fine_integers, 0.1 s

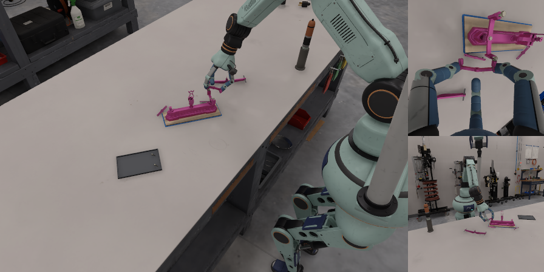R 566 -37 76, 19 33 -92, 87 38 32, 42, tips 0 -39 146, 32 22 146, -8 5 140. Base. Camera -13 787 836, 42 -55 -73, -80 -60 -1
56576,-3680,7623,-16254,-26025,-6137,4225,0,-3902,14611,3204,2162,14596,-843,480,13955,0,0,0

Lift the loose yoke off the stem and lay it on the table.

56516,-3629,7613,-16223,-26049,-6118,2772,-100,-2200,14153,1828,-31,13895,-833,474,13958,0,0,0
